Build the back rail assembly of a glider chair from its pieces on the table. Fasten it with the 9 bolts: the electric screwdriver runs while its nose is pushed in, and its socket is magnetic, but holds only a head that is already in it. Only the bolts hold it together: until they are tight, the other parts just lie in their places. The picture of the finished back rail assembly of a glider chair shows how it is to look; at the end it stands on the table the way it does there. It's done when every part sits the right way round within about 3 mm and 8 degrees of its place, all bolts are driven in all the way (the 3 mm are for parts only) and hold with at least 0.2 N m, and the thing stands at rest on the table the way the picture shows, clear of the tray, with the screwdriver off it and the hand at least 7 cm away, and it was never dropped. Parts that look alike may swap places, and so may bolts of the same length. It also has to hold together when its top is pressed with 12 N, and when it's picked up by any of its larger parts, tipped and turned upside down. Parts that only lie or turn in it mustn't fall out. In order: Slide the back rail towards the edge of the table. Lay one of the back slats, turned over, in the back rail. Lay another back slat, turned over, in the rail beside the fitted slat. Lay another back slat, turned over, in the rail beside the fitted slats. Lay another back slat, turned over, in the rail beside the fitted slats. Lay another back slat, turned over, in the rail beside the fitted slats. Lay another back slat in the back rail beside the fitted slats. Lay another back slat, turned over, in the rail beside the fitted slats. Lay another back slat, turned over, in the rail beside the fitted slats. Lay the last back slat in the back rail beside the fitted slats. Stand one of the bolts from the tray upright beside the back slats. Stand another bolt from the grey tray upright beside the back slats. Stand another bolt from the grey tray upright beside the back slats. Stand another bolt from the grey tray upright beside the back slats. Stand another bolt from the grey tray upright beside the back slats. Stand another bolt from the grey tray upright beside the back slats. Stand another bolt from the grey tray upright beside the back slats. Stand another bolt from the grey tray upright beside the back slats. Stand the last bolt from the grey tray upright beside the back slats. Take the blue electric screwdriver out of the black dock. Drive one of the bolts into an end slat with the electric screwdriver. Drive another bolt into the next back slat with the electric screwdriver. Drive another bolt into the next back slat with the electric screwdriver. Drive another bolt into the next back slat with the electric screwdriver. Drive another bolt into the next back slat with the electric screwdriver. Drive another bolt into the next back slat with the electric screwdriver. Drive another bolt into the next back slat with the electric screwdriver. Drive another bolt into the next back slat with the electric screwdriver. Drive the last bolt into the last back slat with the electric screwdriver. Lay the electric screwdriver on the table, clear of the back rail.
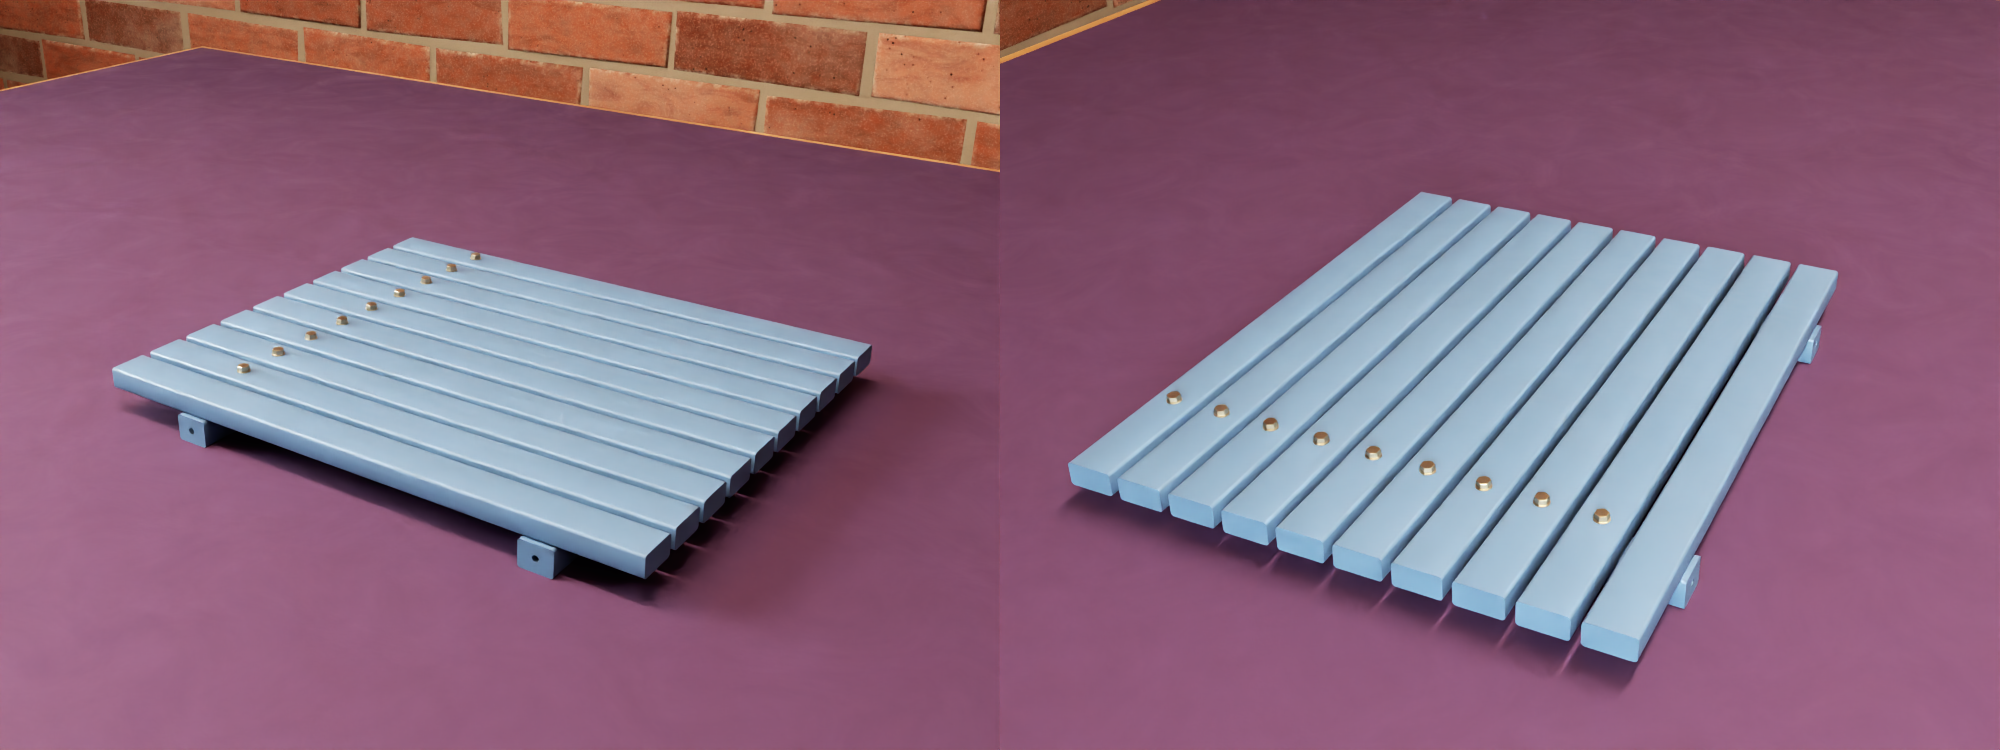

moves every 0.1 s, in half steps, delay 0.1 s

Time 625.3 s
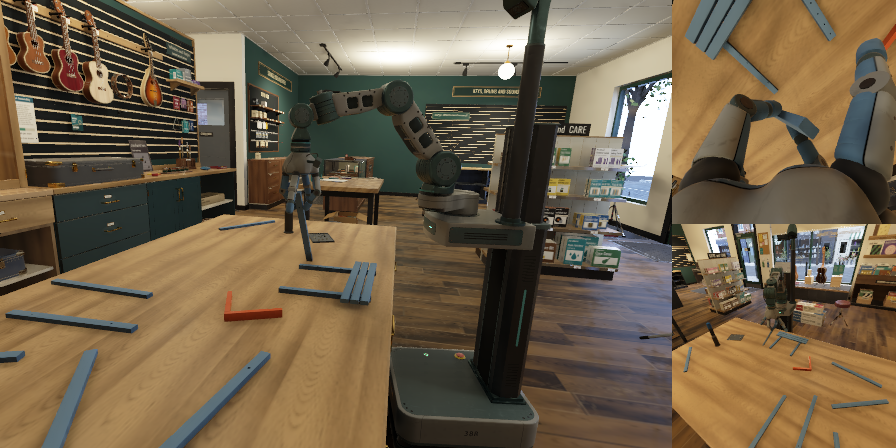C512 R474544517500600501402500517017t500483657i611500648m500518657r388500648e541462532

R491544446
R491546448
R493550451
R493550452
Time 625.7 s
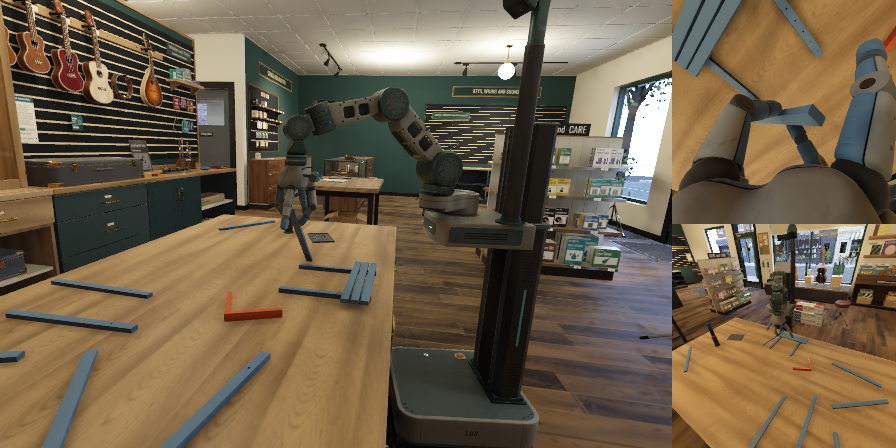C512 R472554505500600501402500517017t500483657i611500648m500518657r388500648e537469526

R492552456
R491558460
R493562465
R494560469
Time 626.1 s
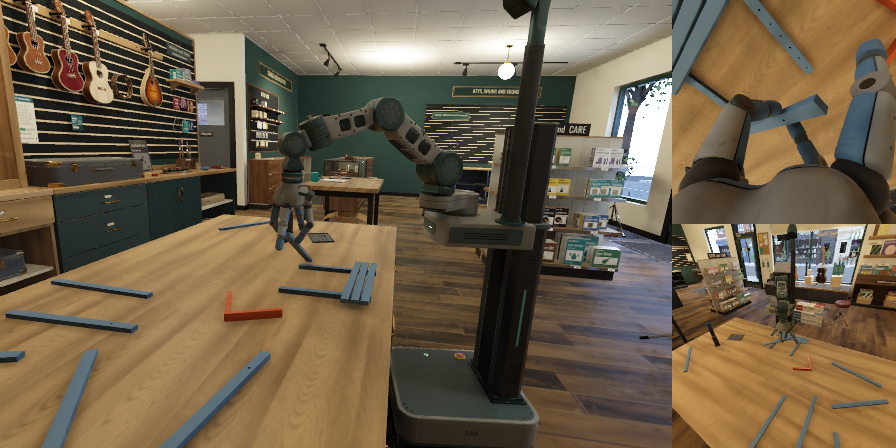C512 R471566496500600501402500517017t500483657i611500648m500518657r388500648e533477521

R495558475
R497556479
R498552484
R496548487
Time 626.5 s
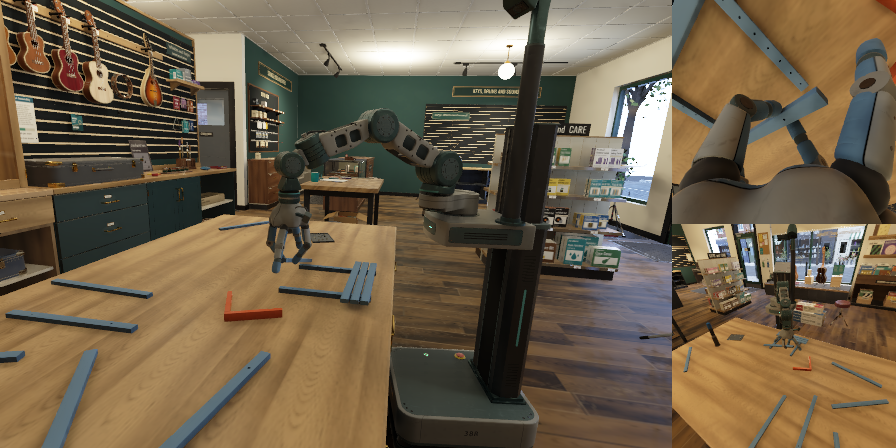C512 R470579491500600501402500517017t500483657i611500648m500518657r388500648e529485517

R497542492
R497532494
R500524498
R500520500
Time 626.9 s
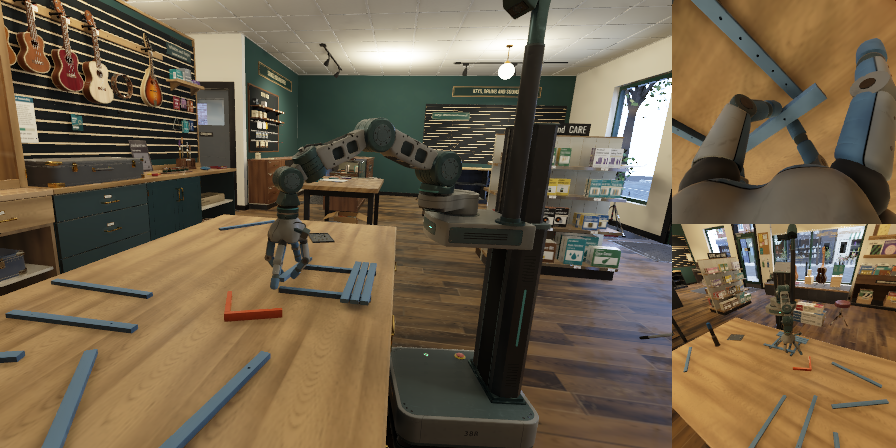C512 R469587489500600500402500517017t500483657i611500648m500518657r388500648e528490516

R500516500
R500512500
R500506500
R500504500
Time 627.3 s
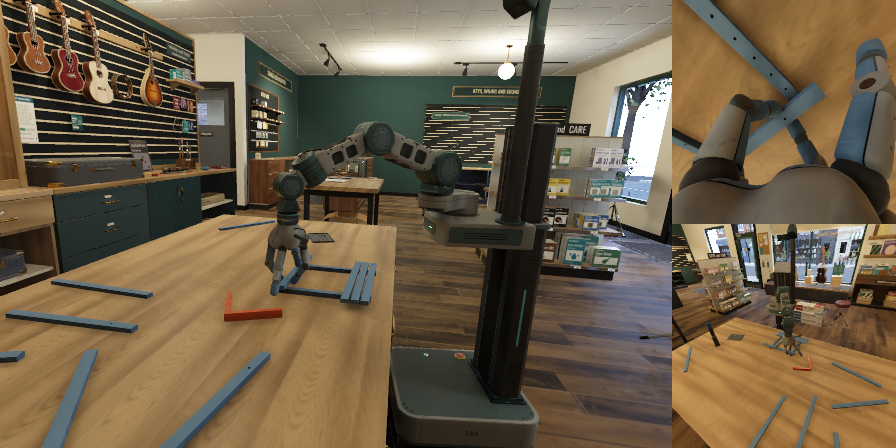C512 R469590489500600501402500517017t500483657i611500648m500518657r387500647e527492516

hold
hold
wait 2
Rm500496499r501500500
Rt500501499m500498499
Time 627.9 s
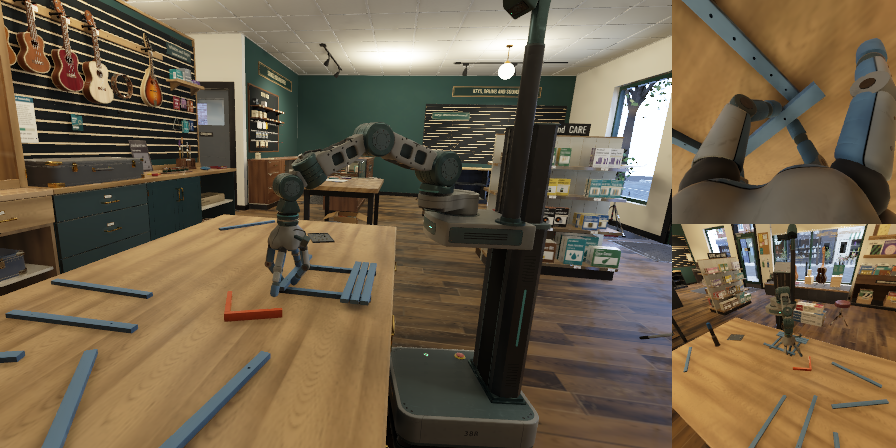C512 R469590489500600501402500517017t500483657i611500648m500518657r387500647e527492516

Rt500499500m500501500r500500501
R500500500498502500500t500497500m500503500r501500501
Rt500496500m500504500r501500501
Rt500487500i505500497m500512500r497500498
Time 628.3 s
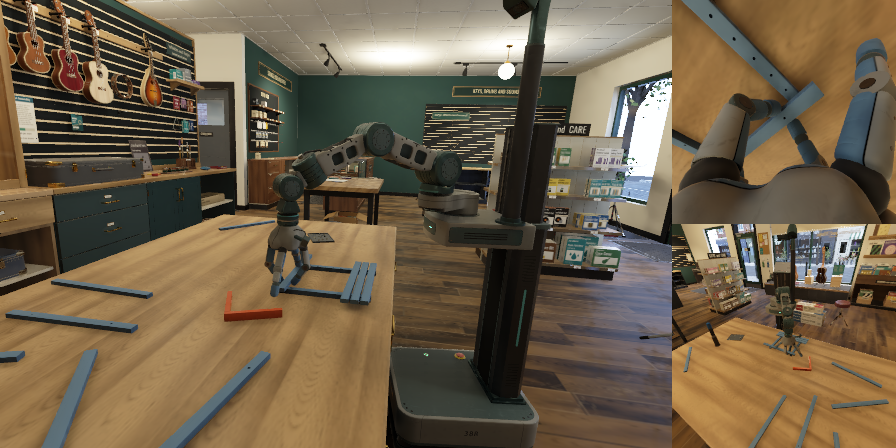C512 R469590489500600501402500518022t500480657i611500648m500521658r387500647e527492516

Rt500488500i509500494r495500496
Ri509500493r494500495
Ri507500494r492500493
hold
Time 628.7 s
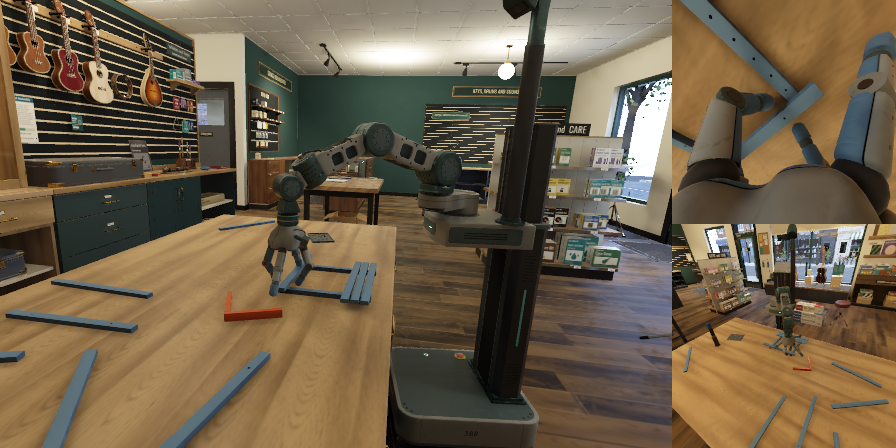C512 R469590489500600501402500518045t500468657i620500642m500531658r381500643e527492516

Ri503500497
hold
hold
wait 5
R498496500
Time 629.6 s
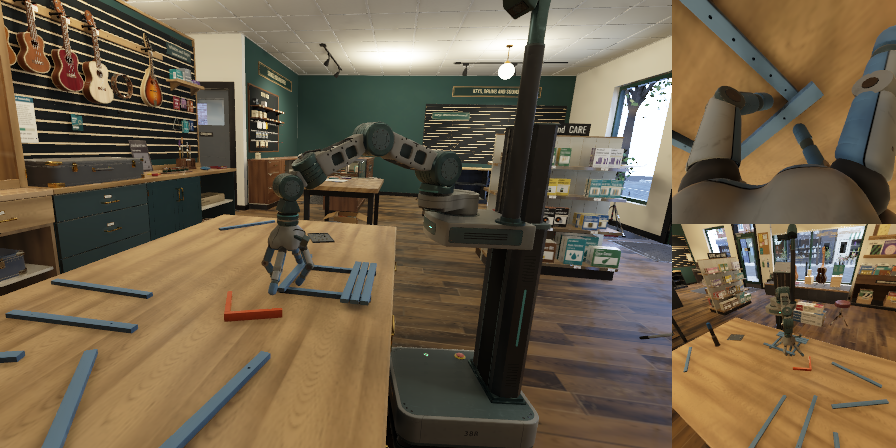C512 R469590489500600500402500518046t500468657i624500639m500532658r376500638e527492516

R498490500
R500482500500502500500
R502474502500506500500
R501470506500518500500
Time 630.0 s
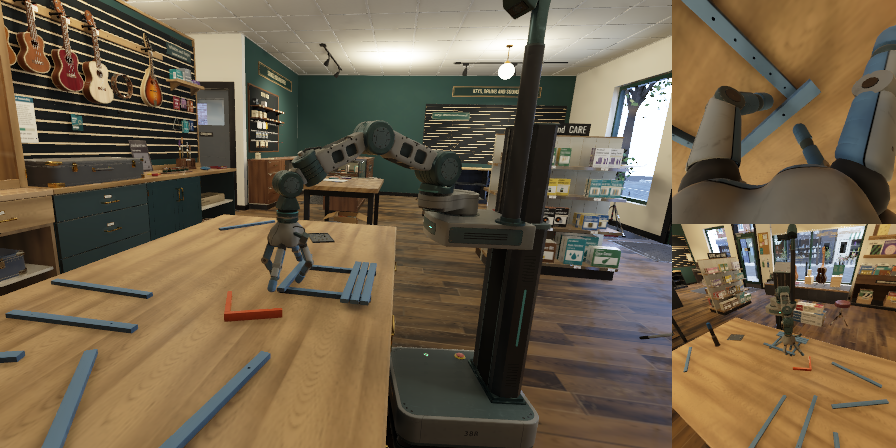C512 R469587489500600500402500520046t500468657i624500639m500532658r376500638e528490516

R502468512500530500500e514482502
R503472519500542500500
R507474519500550500500
R505476523500556500500
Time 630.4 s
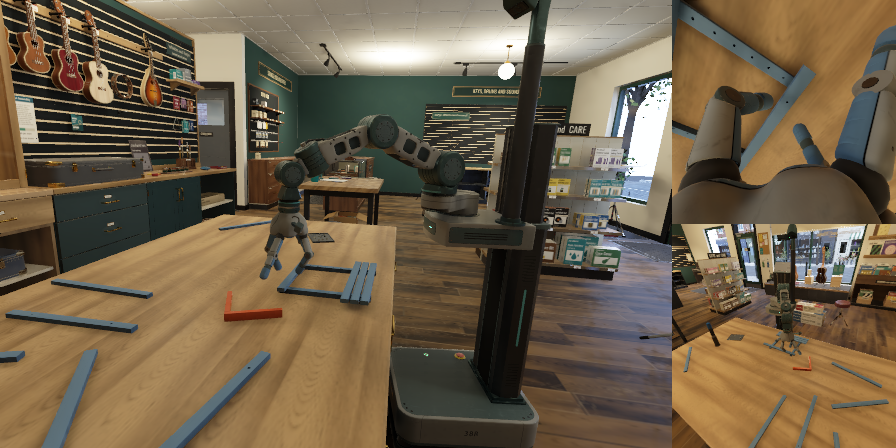C512 R470581492500600500412500548046t500468657i624500639m500532658r376500638e531485517

R505476523500558500500
R505480519500552498500
R504484517500544498500
R502488512500530500500
